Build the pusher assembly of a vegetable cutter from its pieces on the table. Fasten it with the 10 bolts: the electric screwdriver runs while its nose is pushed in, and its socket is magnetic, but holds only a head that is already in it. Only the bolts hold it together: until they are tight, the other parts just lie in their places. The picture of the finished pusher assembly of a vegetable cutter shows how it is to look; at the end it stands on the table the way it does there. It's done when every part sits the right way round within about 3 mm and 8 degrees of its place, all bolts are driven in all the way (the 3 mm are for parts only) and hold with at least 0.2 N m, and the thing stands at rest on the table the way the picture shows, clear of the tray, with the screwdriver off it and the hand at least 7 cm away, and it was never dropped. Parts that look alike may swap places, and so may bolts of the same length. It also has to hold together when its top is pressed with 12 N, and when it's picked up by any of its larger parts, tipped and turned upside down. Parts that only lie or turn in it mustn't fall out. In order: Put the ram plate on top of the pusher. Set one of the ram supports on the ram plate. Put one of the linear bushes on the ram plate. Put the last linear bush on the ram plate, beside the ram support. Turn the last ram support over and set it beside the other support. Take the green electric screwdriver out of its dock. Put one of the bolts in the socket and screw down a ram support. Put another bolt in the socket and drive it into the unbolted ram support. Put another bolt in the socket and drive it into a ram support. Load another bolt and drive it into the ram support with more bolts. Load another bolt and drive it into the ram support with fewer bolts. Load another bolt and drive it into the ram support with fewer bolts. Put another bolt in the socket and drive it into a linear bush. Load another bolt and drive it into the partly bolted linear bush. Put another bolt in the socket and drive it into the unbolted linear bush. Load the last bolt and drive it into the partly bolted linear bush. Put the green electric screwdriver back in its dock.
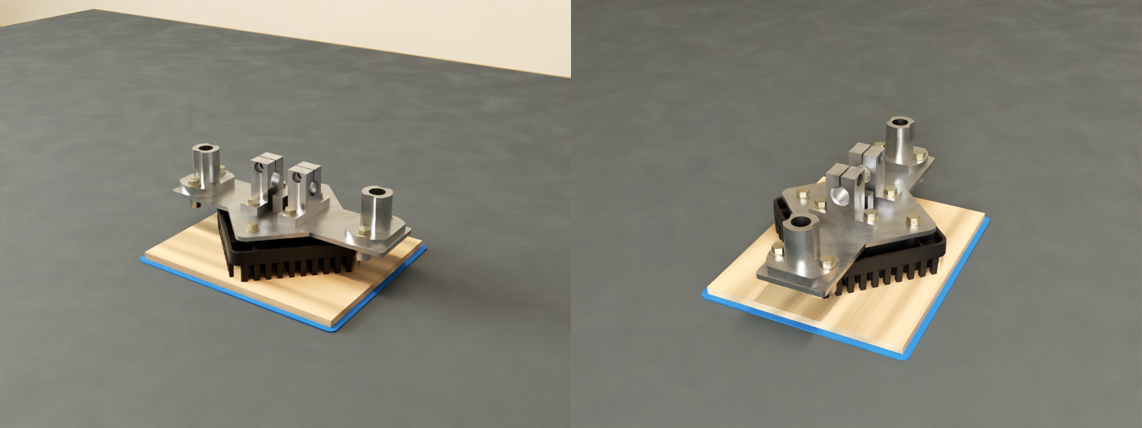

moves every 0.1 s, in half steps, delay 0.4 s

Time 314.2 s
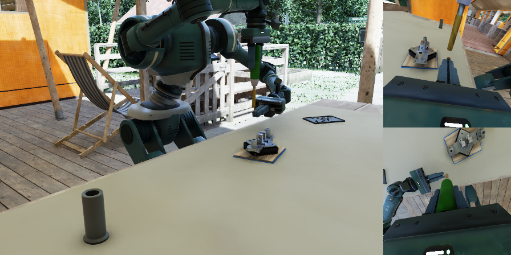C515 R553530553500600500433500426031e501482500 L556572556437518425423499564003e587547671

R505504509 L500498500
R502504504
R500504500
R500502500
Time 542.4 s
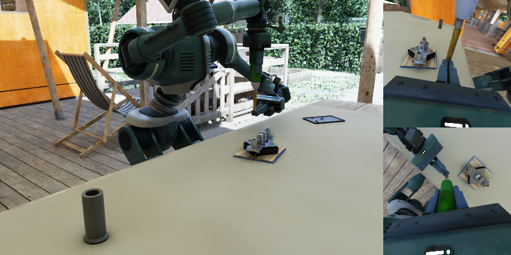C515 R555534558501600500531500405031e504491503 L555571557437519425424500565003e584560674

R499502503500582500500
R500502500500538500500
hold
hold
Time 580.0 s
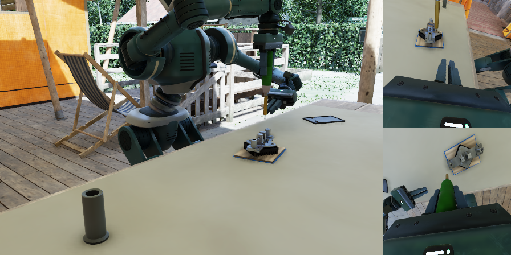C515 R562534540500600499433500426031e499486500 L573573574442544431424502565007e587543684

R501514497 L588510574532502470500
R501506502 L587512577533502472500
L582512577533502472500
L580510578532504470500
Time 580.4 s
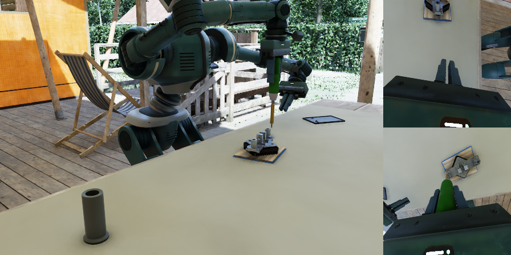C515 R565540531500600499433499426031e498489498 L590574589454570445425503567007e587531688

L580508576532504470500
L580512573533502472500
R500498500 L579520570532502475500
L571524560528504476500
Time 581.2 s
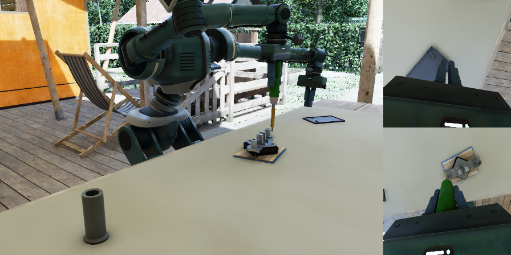C515 R565542531500600499433499426031e498491497 L626579621488598487429501570007e588526689

hold
hold
hold
hold
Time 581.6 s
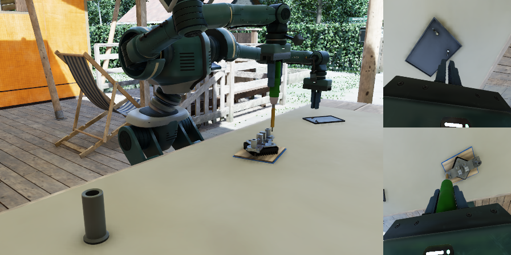C515 R565542530500600499433499426031e498491497 L635582629499600500430499571007e588527688

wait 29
R498500501 L499504498
R498502501 L496506497
R500502500 L495508496
R500502500 L496508497
R500502500 L496510497
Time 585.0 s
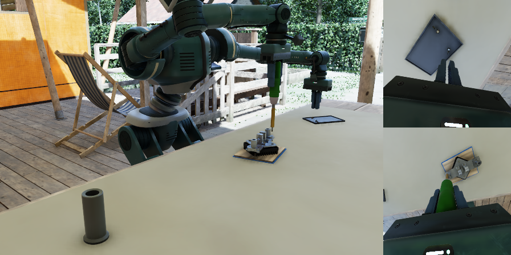C515 R565542530500600499433499426031e498491497 L636583630500600500430500571007e588527688

R500502500 L496510497
R502502499 L495510496
R500502500 L498510496500498500500
R500502500 L496510497
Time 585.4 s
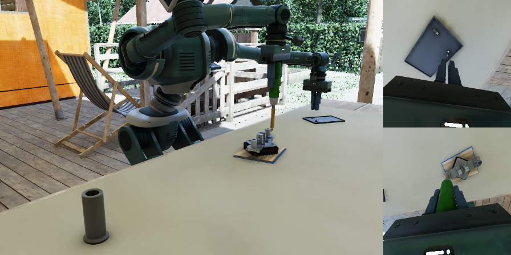C515 R565543531500600499433499426031e498491497 L635584629500600500430500571007e589528688

R499502498 L496510497
R499502498 L497510499
R498502501 L498510501
R498502501 L500510500
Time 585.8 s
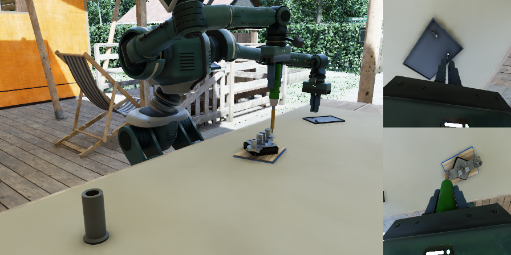C515 R565543530500600499433499426031e498491497 L634586628500600500429500571007e589528688

R500502500 L499510498
R501502502 L499512498
R501502502 L499510498
R501502502 L500510500
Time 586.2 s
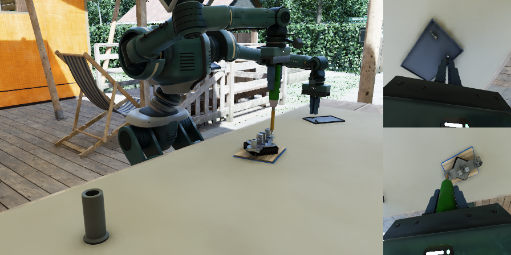C515 R565544530500600499433499426031e498492497 L634588628500600500429500570007e589529687

R502502499 L500508500
L499506498
R502500499 L495502496
R501498502 L493500495
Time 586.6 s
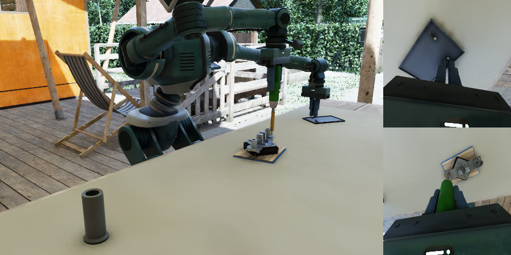C515 R565545531500600499433499426031e498492497 L634591628500600500429500570007e589530687

R502498504 L493500495
R498498505 L495500494
R496500502 L494500492
R495498498 L494500492
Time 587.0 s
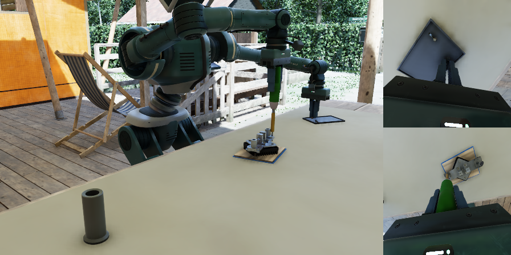C515 R566546530500600499433499426031e498492497 L633592627500600500429500570007e589530687

R494498496 L492502493
R498498496 L493502495
R503498496 L494502496
R505498497 L497504499
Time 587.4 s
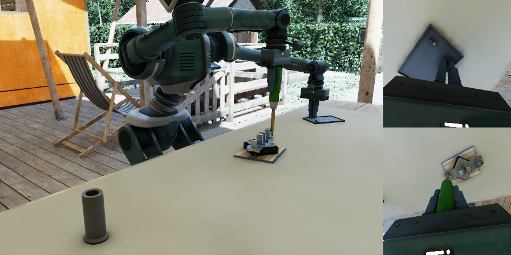C515 R565546531501600499433500426031e499492497 L632592626500600500429500570007e589531687

R506500499 L500506500
R506498504 L501506502
R503500505
R499502503
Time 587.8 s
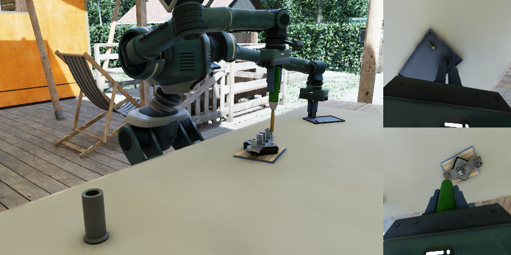C515 R565546530500600499433500426031e498492496 L631592625500600500429500570007e589531687

R496502502
R497506499
R498508501
hold
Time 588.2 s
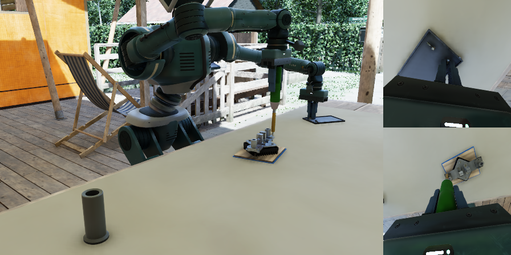C515 R566546531500600499433499426031e499493497 L631593625500600500429500570008e589531687

hold
L500502500502500499492
R498506501
hold
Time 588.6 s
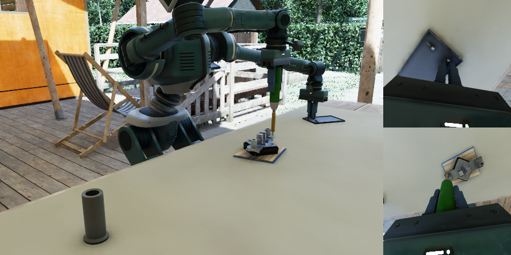C515 R566546531501600499433500426031e499493497 L631593625500600500429500570008e589531687

hold
hold
hold
hold
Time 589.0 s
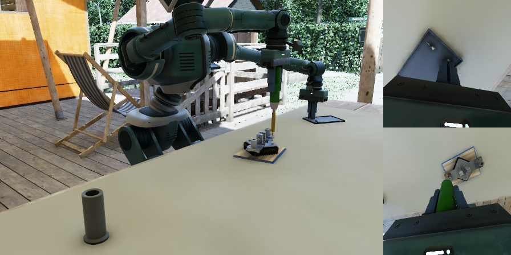C515 R566546531501600498433500426031e499493497 L631593625500600501429500570003e589531686

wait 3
R498504501
R500498500
R500496500
hold
R501500502
R502500504
R499500503
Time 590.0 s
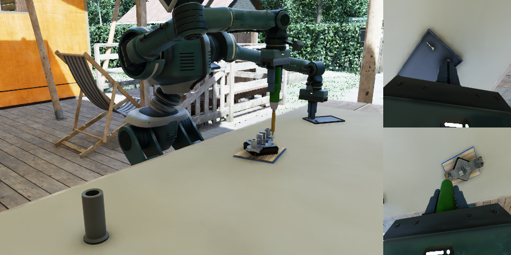C515 R566546531501600499433500426031e498492497 L631593625500600501429500570003e589531686

R496500502
R496500500
R496500497
hold
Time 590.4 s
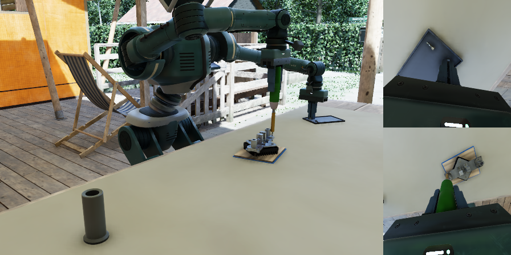C515 R566546531500600499433499426031e499492497 L631593625500600501429500570003e589531686

R500502496
hold
R503500496
R504500500
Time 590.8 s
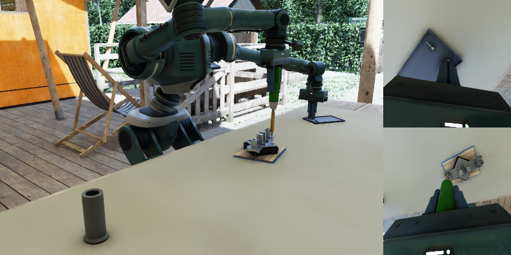C515 R565546531501600499433500426031e498492497 L631593625500600501429500570003e589531686

R504498503
R502500504
hold
R498500501
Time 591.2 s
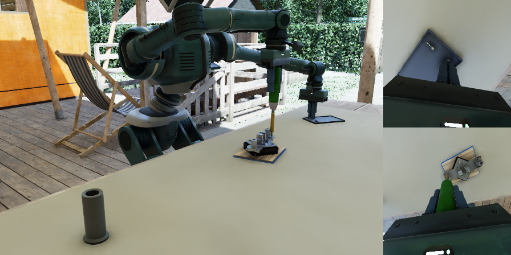C515 R565546530500600499433500426031e498493496 L631593625500600501429500570003e589531686

R498500501
R500500500
hold
hold
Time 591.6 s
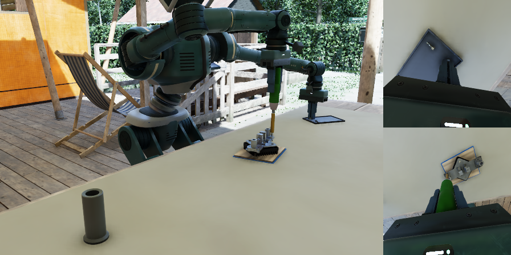C515 R565546531500600499433499426031e499493497 L631593625500600501429500570003e589531686

hold
hold
hold
R501502502
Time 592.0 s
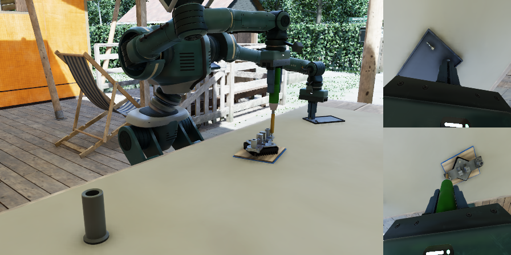C515 R565547531500600499433499426031e499493497 L631593625500600501429500570003e589531686

R501508502
R501512502
R500512500
R500514500
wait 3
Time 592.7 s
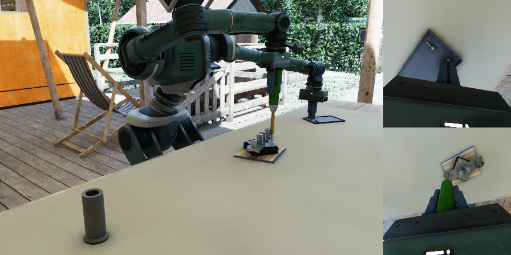C515 R565548531500600498433499426031e499493497 L631593625500600501429500570003e589531686

hold
hold
hold
hold
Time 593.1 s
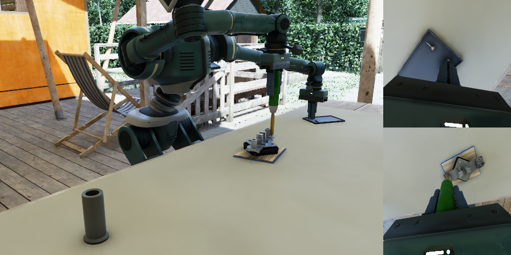C515 R565549531500600498433499426031e499494497 L631593625500600501429500570003e589531686

R501510502
hold
R501510502
R503510501
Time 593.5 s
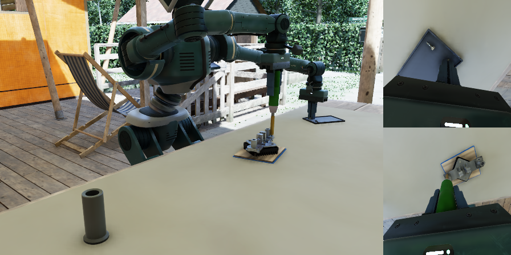C515 R565549531500600498433499426031e499494497 L631593625500600501429500570003e589531686

hold
R500512500
hold
hold
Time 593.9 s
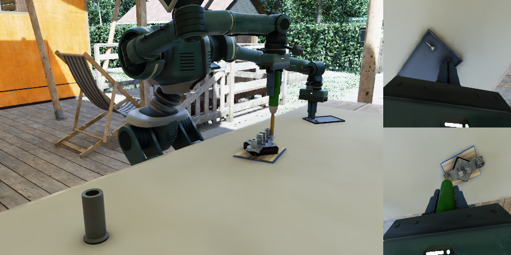C515 R565549531500600498433499426031e499494497 L631593625500600501429500570003e589531686

hold
R503510501
R503512501
hold
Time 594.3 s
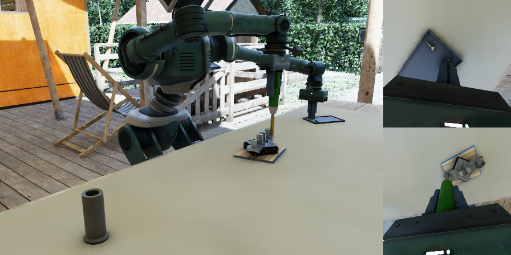C515 R565550531500600498433499426031e499494496 L631593625500600501429500570003e589531686

hold
hold
R501510502
hold
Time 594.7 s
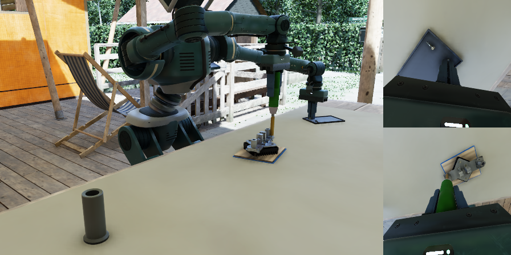C515 R565550531500600498433499426031e499494497 L631593625500600501429500570003e589531686

R501512502
hold
hold
hold
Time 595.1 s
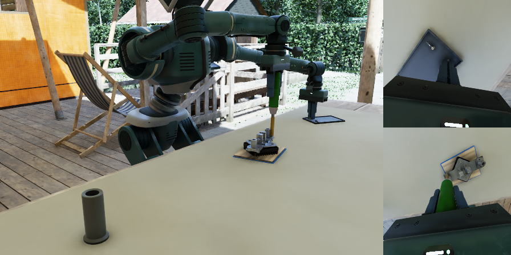C515 R565550531500600498433499426031e499494497 L631593625500600501429500570003e589531686

hold
hold
R500512500
hold
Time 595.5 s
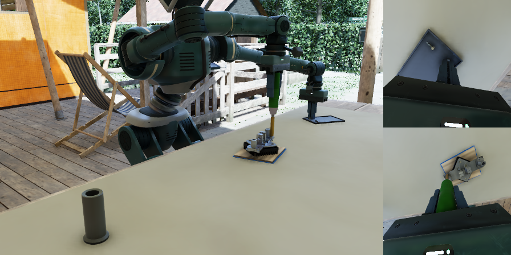C515 R565550531500600498433498426031e499495496 L631593625500600501429500570003e589531686

hold
hold
hold
hold
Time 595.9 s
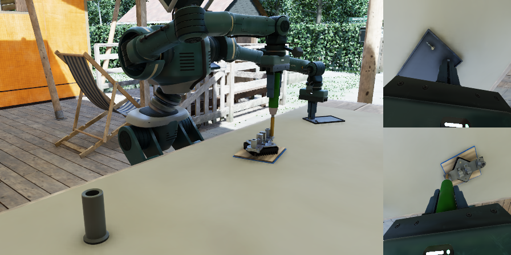C515 R565551531500600498434499425031e499495496 L631593625500600501429500570003e589531686

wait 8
Re509572486
hold
R502512499
hold
hold
hold
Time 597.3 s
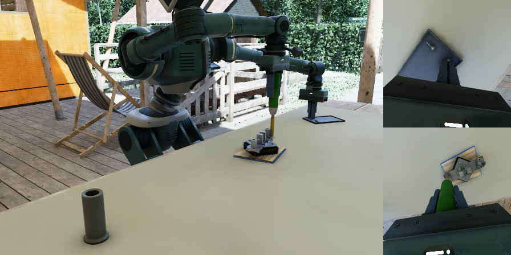C515 R565551531500600497433498425031e500499495 L631593625500600501429500570003e589532686

hold
hold
hold
hold
hold
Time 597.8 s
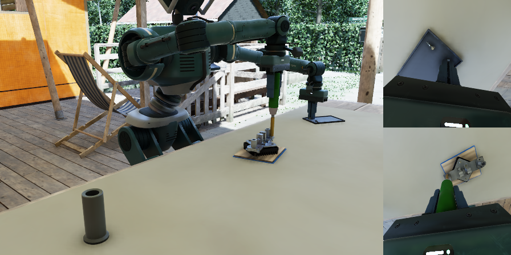C515 R565551531500600498433499426031e500503495 L631593625500600501429500570003e589532686

hold
hold
hold
hold
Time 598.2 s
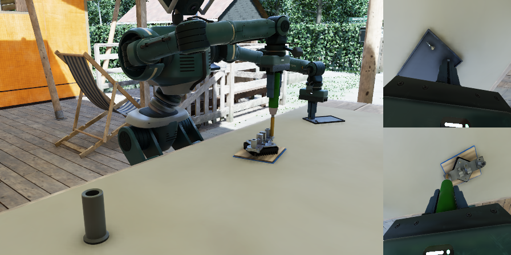C515 R565551531500600498433499426031e500503495 L631593625500600501429500570003e589532686

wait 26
R501508502 L500496500
R501504502 L497486499498500501500
R501496502 L491470491496500505500
R501488502 L481460481493500508500
R501476502 L467456465486498512500
R501458502 L453456452480498517500
R499446503 L439462437475498522500
R498444501 L427474427471498526500
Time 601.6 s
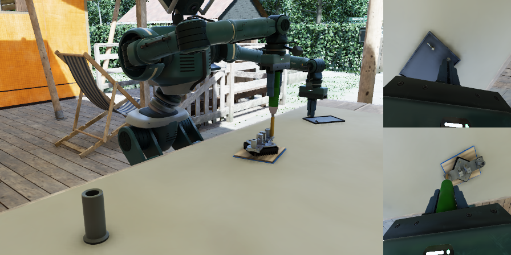C515 R565550531500600498433499426031e500502495 L629589624498600499429500570003e589531687

R497446508 L421478426469498527500e500498500
R489454519 L421478428467498528500
R480464535 L420482427467498528500
R472474550 L420488427468498530500
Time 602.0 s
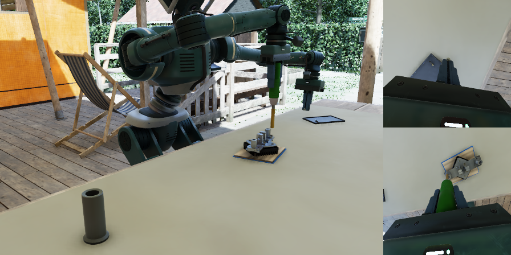C515 R565541531500600499433499426031e500499496 L618581612486598483428501569003e589530687

R468484564 L420490427468498530500
R465492572 L419490425466496531500
R468494566 L414490425466496531500
R473494552 L414492425468498530500
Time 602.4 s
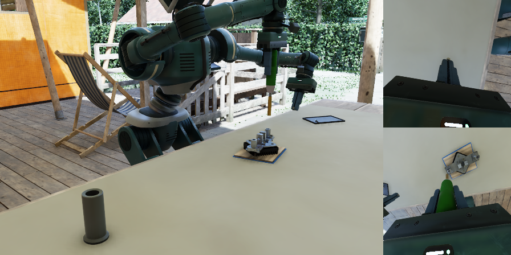C515 R562532536501600499433500426031e500494498 L601577597467586462427502568003e589531687

R481496537 L419492425468498530500
R489496522 L423494425468498530500
R496496509 L425494428467498528500
L427494432469498527500
